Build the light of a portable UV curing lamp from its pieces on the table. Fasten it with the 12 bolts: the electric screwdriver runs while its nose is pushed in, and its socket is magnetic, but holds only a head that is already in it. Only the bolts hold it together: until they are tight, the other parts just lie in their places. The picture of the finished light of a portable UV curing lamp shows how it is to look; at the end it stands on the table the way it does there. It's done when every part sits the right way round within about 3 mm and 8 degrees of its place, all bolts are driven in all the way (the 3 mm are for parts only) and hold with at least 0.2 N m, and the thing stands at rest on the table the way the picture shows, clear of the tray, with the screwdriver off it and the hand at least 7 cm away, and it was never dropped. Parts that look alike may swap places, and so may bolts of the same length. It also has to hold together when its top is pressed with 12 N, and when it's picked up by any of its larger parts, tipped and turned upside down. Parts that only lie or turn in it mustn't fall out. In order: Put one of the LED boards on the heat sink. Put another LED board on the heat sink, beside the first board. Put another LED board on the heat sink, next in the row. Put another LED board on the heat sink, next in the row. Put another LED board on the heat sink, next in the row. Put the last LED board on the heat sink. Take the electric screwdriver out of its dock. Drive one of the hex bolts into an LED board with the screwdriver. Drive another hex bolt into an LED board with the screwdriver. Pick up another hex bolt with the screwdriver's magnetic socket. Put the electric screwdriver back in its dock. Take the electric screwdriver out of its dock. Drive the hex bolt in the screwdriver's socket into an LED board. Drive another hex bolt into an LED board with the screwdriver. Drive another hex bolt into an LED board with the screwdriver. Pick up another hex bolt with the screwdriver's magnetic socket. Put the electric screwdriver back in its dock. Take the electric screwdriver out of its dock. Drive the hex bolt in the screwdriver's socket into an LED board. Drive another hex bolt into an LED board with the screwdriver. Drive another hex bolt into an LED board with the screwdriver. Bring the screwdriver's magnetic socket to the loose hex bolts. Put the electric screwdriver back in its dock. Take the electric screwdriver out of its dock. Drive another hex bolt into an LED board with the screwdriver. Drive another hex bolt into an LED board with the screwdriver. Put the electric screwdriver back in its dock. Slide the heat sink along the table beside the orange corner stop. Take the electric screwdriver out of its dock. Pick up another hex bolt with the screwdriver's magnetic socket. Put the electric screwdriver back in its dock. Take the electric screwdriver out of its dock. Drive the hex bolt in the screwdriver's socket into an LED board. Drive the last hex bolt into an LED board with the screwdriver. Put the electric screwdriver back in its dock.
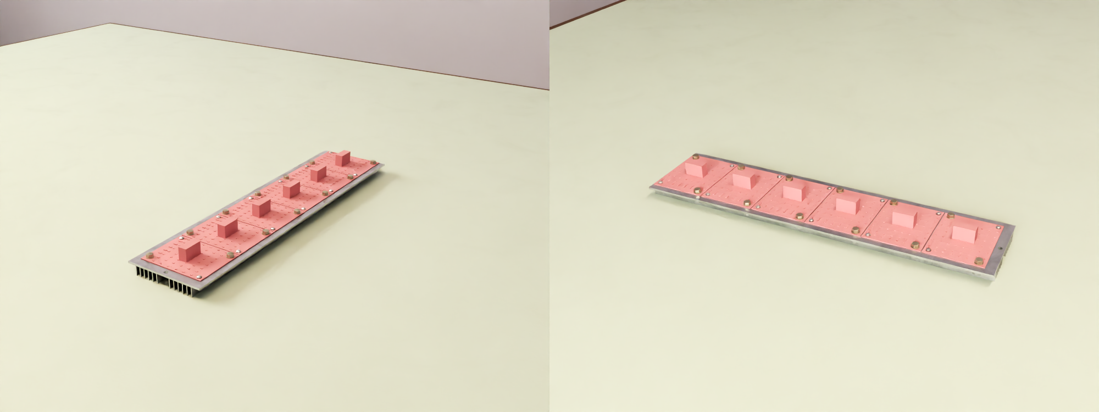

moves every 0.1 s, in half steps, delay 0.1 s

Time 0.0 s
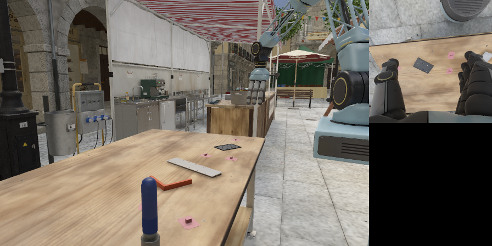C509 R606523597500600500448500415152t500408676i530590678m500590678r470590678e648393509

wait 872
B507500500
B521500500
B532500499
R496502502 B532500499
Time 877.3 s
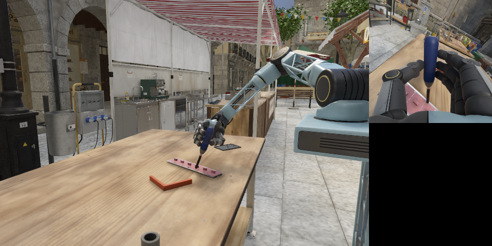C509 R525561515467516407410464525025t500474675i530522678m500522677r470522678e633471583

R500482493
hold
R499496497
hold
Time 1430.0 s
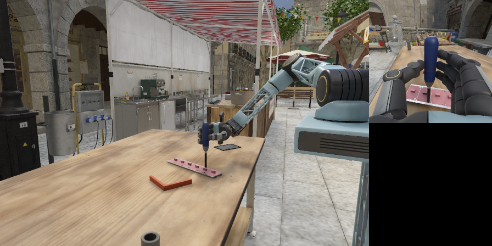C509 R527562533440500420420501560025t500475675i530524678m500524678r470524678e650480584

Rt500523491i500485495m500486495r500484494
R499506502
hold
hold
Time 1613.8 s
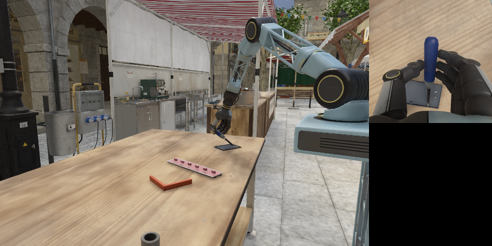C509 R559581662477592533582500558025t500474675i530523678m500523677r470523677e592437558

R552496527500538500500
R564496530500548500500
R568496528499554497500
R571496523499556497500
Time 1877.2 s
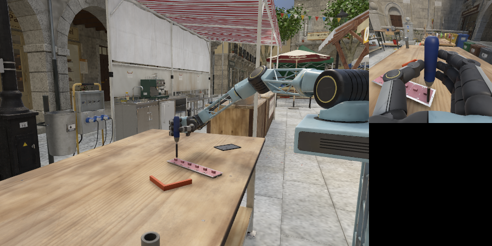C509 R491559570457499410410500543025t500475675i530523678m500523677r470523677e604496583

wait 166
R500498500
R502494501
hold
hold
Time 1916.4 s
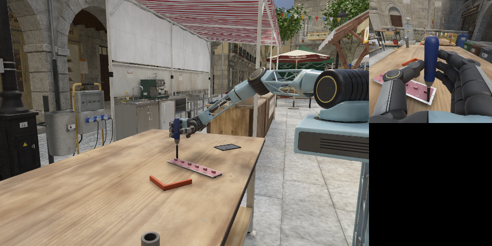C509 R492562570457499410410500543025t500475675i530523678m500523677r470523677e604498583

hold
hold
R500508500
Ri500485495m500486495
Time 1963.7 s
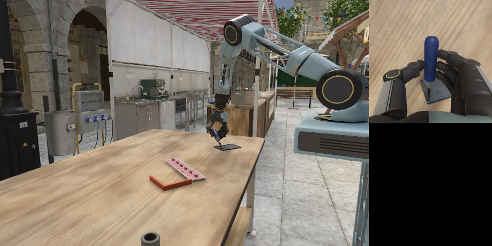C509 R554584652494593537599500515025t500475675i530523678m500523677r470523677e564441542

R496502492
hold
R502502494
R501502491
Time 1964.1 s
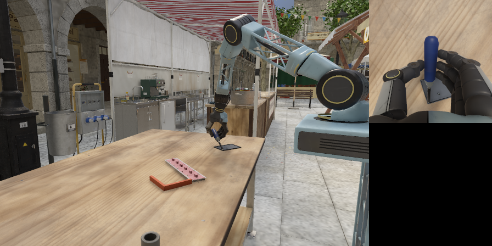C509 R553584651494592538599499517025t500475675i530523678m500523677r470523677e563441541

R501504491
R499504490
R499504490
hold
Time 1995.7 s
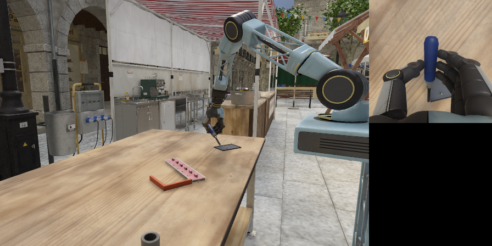C509 R545576651490592538596499527025t500474676i530523678m500523678r470523677e563438539

R424460445505456503500
R425472439504452505500r500486495
R427484433504448505500
R429488429506446506500
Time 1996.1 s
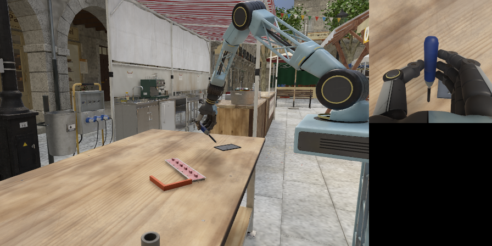C509 R528569639476590537583499556025t500474676i530523678m500523677r470523677e572427536

R433488427504444508500
R438486423502444508500
R443486419502444508500
R450486417502444511500
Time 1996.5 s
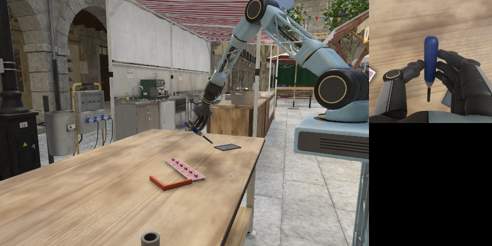C509 R514567622459587527553499585025t500474676i530523678m500523677r470523677e587421541

R457486417501444510500
R464488416499444509500
R468490410498444511500
R481492413498444511500
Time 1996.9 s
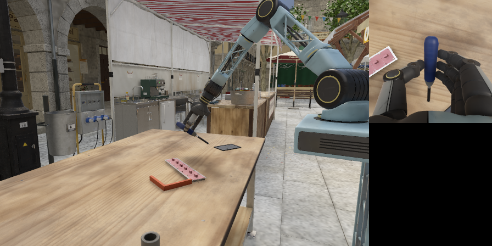C509 R504564603447584509515499599025t500474676i530523678m500523677r470523677e602421548

R489492419498444511500t500525490
R492494418496444509500
R493492419493446510500
R497490424492448512500
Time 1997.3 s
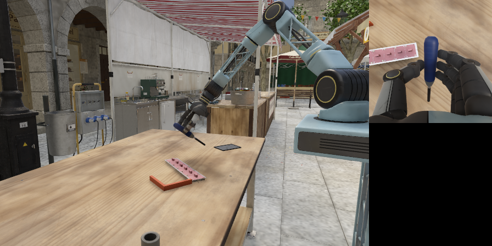C509 R501563585442580486474499597025t500475676i530523678m500523678r470523677e612425555

R503488430491452513500
R507484438486460517500
R512478446483466522500
R515476452479472525500
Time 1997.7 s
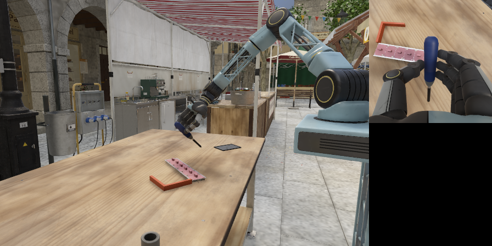C509 R501559570442572462445500583025t500475676i530523678m500523678r470523677e618431561

R514474457476474525500
R510476463476476525500
R508480469475476524500
R508484474474476521500
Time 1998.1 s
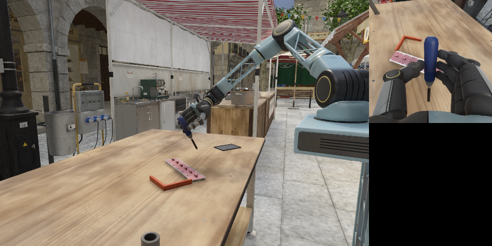C509 R503554561440554441430500572025t500475676i530523678m500523678r470523677e629442570

R506488476474478521500
R505490477472478520500
R503494481473478518500
R497494483472478517500
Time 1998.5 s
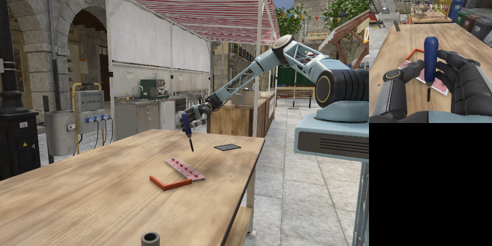C509 R505551555445533423419501559025t500475676i530523678m500523678r470523677e632458578

R494496484473478516500
R493504486474478514500
R489510483475480512500
R488520482480486508500
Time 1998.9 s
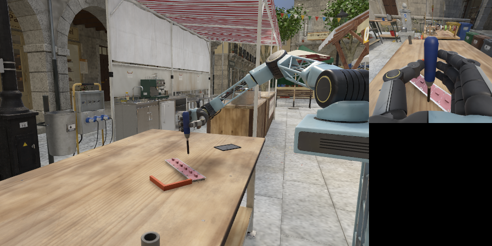C509 R504550551456512411411501545025t500475676i530523678m500523678r470523677e627476583

R490526482486490507500
R492528483489492505500
R491526485493494503500
R493516488
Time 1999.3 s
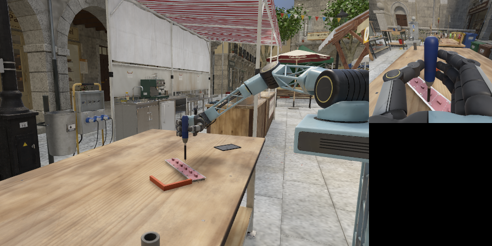C509 R502556548463501407407501537025t500475676i530523678m500523677r470523677e620490585

hold
R499500497
hold
hold
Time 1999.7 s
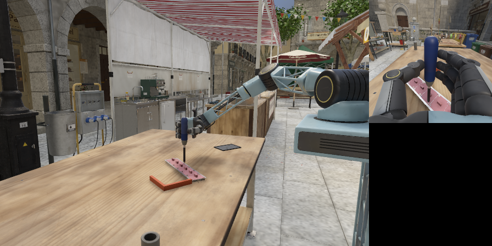C509 R501558547463500407407501537025t500475676i530523678m500523677r470523677e619492585

hold
hold
R500498500
hold
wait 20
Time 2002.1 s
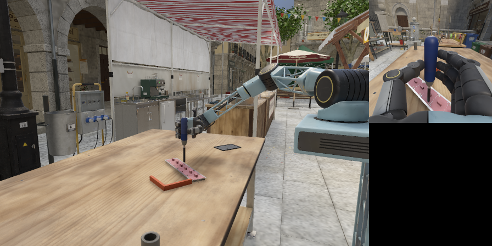C509 R501557547463500407407501537025t500475676i530523678m500523677r470523677e619492585

hold
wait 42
Rt500525489
hold
hold
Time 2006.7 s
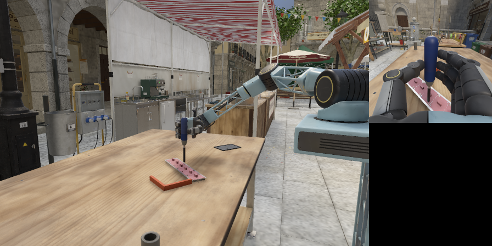C509 R501557547463500407407501537025t500475675i530523678m500523678r470523677e619492585

hold
hold
hold
hold
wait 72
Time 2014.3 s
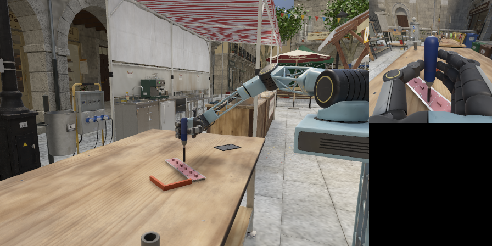C509 R501557547463500407407501537025t500475675i530523678m500523678r470523677e619492585

hold
hold
hold
hold
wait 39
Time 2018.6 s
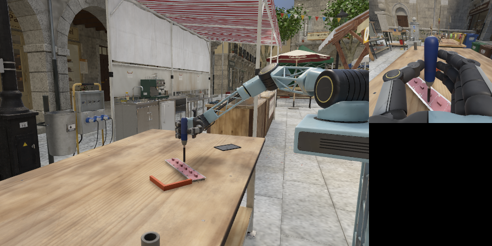C509 R501557547463500407407501537025t500475675i530523678m500523678r470523677e619492585

hold
hold
hold
hold
hold
hold
Rt500524490
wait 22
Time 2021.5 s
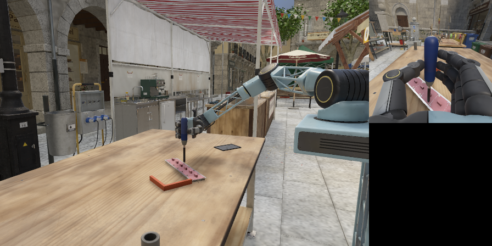C509 R501557547463500407407501537025t500475675i530523678m500523678r470523677e619492585

hold
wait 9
R501502498
R502504501
R502504501
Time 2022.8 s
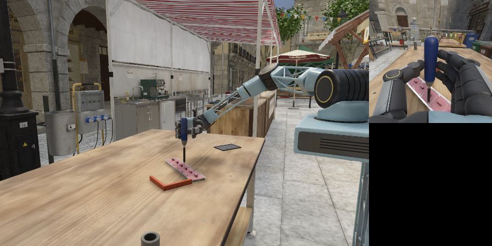C509 R501558547463500407407501537025t500475675i530523678m500523678r470523677e619492585

R500504500
R500504500
R500506500
R500504500
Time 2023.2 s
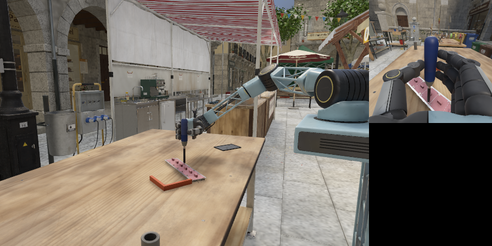C509 R501559547463500407407501537025t500475675i530523678m500523678r470523677e619493585

R500504500
R500504500
hold
R500498500
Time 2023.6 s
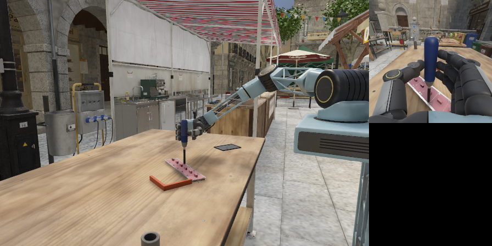C509 R501560547463500407407501537025t500475675i530523678m500523678r470523677e618494585

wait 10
R500502500
R500504500
R500506500
hold
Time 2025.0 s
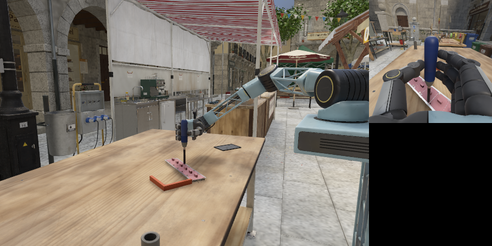C509 R501560547463500407407501537025t500475675i530523678m500523678r470523677e618494585

hold
R501504498
hold
R500504500
hold
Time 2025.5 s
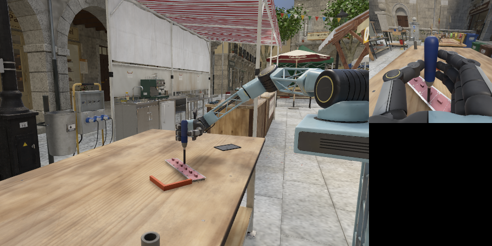C509 R501561547463500407407501537025t500475675i530523678m500523678r470523677e618494585

R500506500
hold
hold
hold
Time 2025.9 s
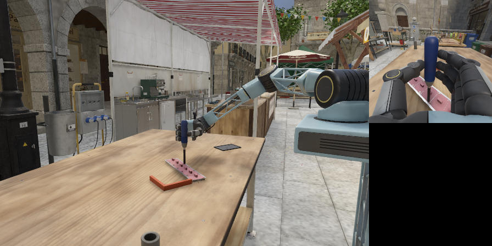C509 R501561547463500407407501537025t500475675i530523678m500523678r470523677e618495585

hold
hold
hold
hold
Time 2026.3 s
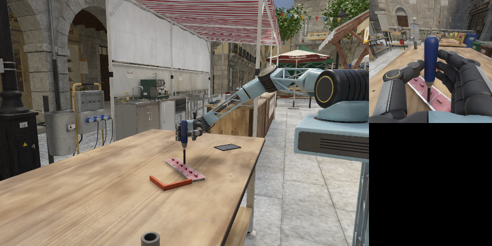C509 R501561547463500407407501537025t500475675i530523678m500523678r470523677e618495585

R500506500
hold
hold
hold
